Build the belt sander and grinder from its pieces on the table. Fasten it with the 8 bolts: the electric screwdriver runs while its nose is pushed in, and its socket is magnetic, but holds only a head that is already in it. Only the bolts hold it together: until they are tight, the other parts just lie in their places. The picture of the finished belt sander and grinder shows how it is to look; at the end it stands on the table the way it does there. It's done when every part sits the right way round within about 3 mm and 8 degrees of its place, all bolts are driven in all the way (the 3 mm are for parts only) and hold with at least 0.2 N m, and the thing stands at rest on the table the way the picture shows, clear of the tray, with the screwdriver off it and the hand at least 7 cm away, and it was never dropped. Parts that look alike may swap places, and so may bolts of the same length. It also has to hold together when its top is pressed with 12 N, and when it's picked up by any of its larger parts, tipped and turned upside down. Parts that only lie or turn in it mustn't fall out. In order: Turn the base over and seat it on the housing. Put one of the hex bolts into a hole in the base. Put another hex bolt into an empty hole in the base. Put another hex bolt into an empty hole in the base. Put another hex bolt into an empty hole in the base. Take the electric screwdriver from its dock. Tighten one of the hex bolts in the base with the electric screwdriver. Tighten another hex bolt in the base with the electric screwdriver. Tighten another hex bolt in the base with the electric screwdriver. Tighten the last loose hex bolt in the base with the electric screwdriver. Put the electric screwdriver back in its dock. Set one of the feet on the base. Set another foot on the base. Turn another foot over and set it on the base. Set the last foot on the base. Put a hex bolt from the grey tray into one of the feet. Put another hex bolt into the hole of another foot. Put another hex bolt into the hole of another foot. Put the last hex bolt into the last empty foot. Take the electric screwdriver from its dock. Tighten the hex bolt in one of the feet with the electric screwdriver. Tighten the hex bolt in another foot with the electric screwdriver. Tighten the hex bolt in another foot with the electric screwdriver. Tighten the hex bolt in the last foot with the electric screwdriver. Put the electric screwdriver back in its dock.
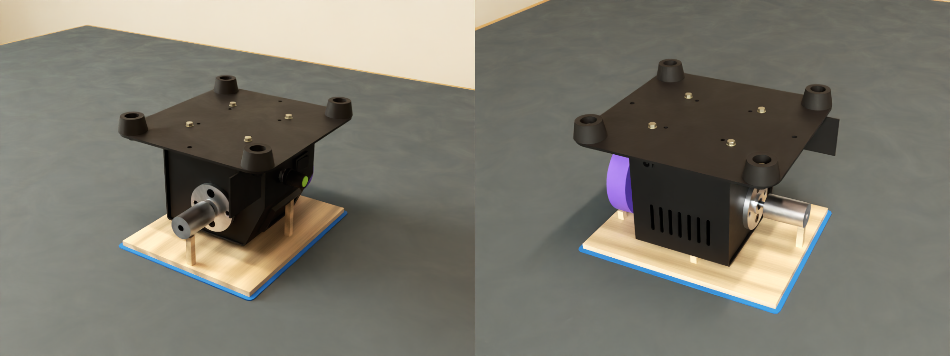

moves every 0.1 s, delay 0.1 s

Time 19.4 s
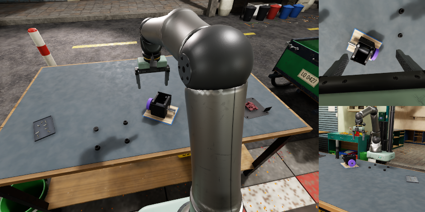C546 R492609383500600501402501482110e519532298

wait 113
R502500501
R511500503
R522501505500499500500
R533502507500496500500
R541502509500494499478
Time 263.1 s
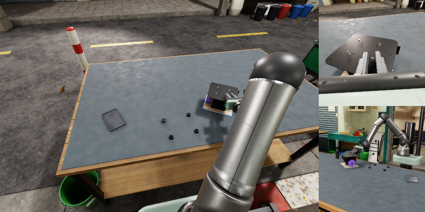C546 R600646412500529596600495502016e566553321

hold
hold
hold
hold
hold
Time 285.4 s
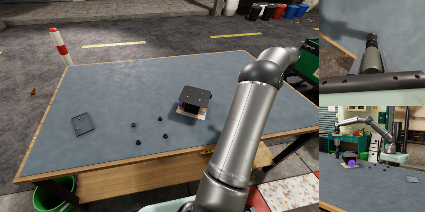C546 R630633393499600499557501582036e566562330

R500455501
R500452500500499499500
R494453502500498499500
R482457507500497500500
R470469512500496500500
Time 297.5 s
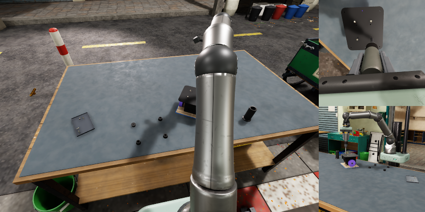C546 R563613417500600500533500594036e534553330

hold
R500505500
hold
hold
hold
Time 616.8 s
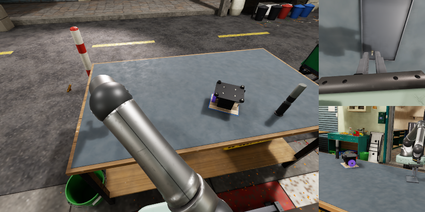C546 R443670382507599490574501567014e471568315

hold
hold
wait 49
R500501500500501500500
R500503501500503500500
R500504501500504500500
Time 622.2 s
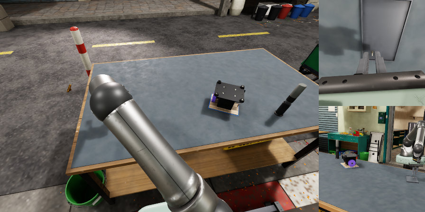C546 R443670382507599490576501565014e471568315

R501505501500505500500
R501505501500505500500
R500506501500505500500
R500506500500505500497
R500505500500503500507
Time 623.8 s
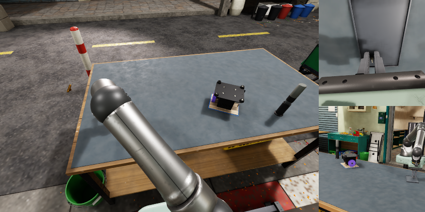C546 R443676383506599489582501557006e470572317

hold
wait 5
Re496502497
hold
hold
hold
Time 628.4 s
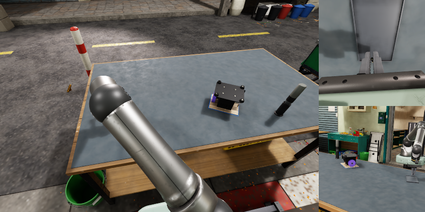C546 R450669385510599490573499569006e473568316

R540491513497475494500
R539493512497474494500
R538493511496474494500
R535492510495475494500
R533492509494475494500
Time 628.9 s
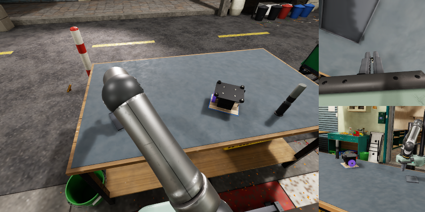C546 R472664392526596492531500595006e480564320

R531493508493475494500
R530494508493475494500
R530495509492476494500
R530495510491476494500
R529495511491476493500
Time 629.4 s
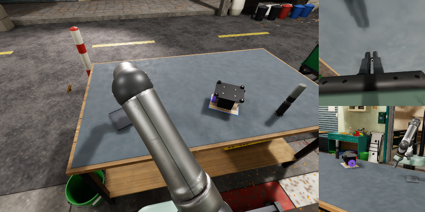C546 R489661397540592495483513598006e485563323

R528494510491476493500
R528495509490477493500
R527495508489477493500
R527494508488477493500
R526492509487478493500
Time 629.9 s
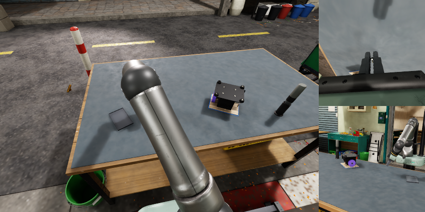C546 R505658402553585499445536576006e490562326

R526492510487478493500
R525493510487478493500
R525494509486479492500
R524496509485480492500
R525496509485480492500
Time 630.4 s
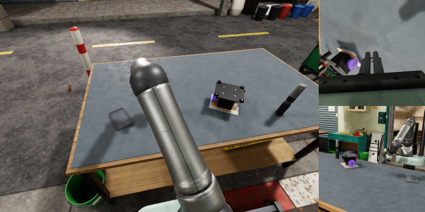C546 R519654407564577502428560535006e494563330

R527494509485480492500
R527493508484481492500
R526492509483481491500
R527492510483481491500
R527493510483482491500
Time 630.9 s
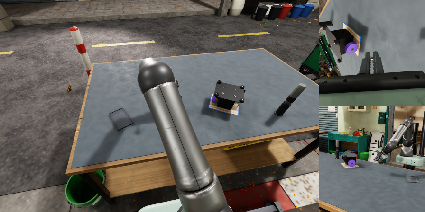C546 R534650412574567506435574486006e499564333

R528494510482483491500
R528493510482483491500
R528493509481484491500
R527494509481484491500
R529494510481485490500
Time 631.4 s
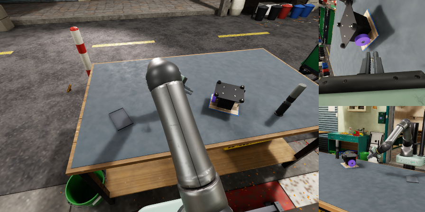C546 R550647417582556509459570441006e504566336

R531492510481485490500
R532491510480486490500
R533492510479487490500
R533493510479487490500
R534493511479487489500
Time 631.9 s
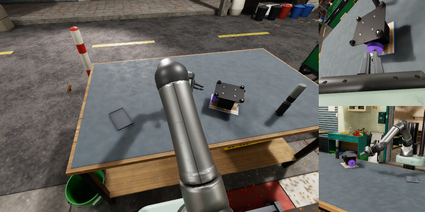C546 R568642423589544513491545411006e511569340

R536491513479488489500
R540491515479490489500
R542492515481491490500
R539494514484492492500
R528499510491495495500
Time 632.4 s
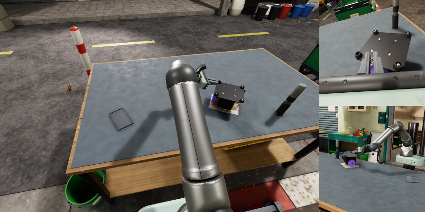C546 R590638431593532517516506401006e520574345

R517504505497498498500
R507503502
hold
R500500500
hold
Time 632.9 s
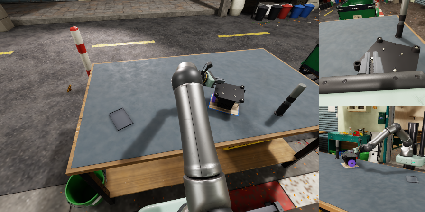C546 R596638433594530518519500402006e522576347

hold
hold
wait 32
R500500504
R500501510
R501502516
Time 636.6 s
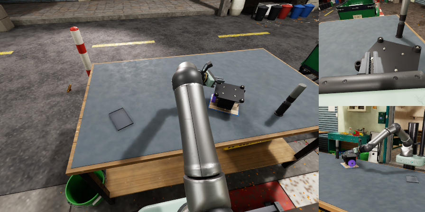C546 R596639435594530518519500402006e523578348

R501502519499499499500
R501503518
R501505515
R500506510
R500507504
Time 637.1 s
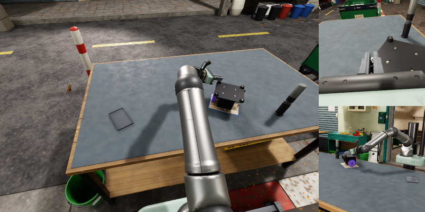C546 R597641444594529518519499402006e526588352

R500505501499500500500
hold
R500501500
hold
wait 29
R500501500501500499500
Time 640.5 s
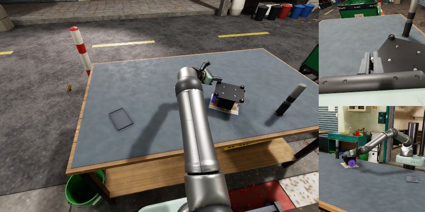C546 R597642444594530518519498402006e526589352

hold
R500501500
R500501500
hold
R500501500
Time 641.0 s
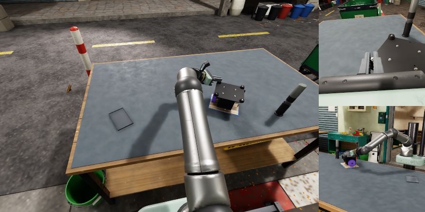C546 R597643444594529518519499402006e526590353

R500501500
R500502500
R499501501500500499500
R499500501500500498500
hold
hold
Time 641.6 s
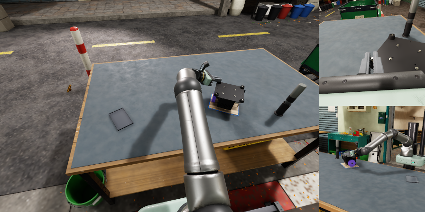C546 R597644444595527518519499402006e525591353

hold
hold
Re493504500
hold
hold
hold
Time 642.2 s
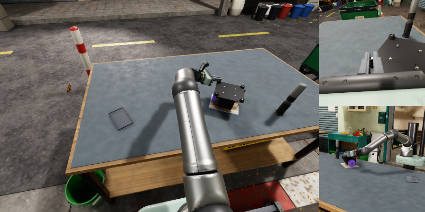C546 R596643444595527518519499402006e523591353

hold
hold
R500501500
hold
hold
hold
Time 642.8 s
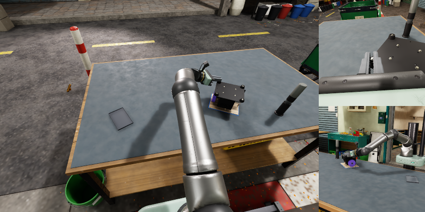C546 R596643444595527518519499402006e523591353

R500500500499500500515
R500500500499500500504
hold
hold
hold
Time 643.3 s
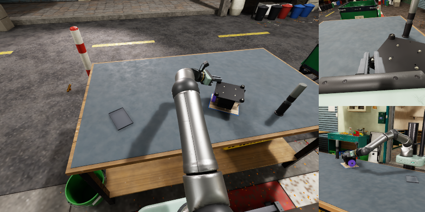C546 R596643444595527518519498402010e523591353

R500499500
R500497500
R500496500
R500496500
hold
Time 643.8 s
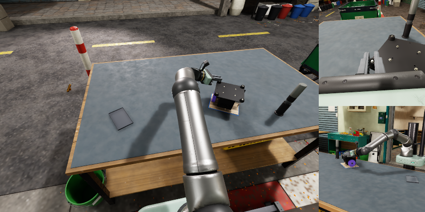C546 R596642444595527518519498402010e523591353

R500499500501500500516
hold
hold
hold
hold
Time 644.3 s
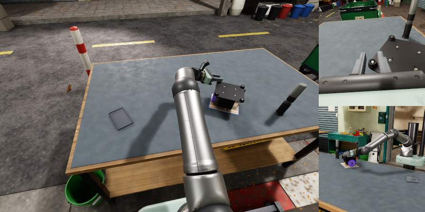C546 R596641444595527518519499402026e523590353

hold
hold
hold
hold
Re493503501
hold
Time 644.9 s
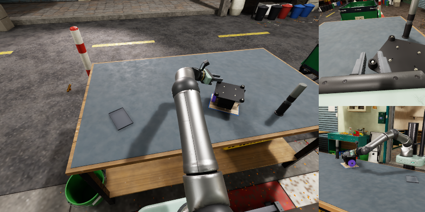C546 R597641444595527518519499402026e522591353

hold
hold
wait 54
R500499500
R500496500
R500490500e500490501
